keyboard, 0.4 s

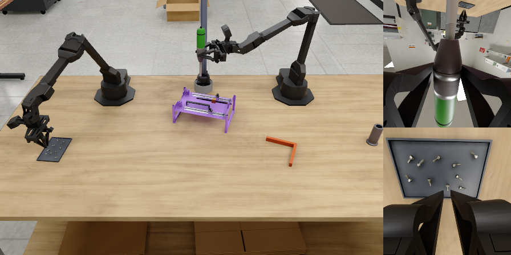R -629 920 1030, 0 100 0, -3 0 -100, 11. L 28 652 1338, -97 -2 -23, 23 0 -97, 36. Camera 956, -1 63 78, 100 1 0

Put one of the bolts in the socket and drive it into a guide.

R> f17 i1 e1 L> x10
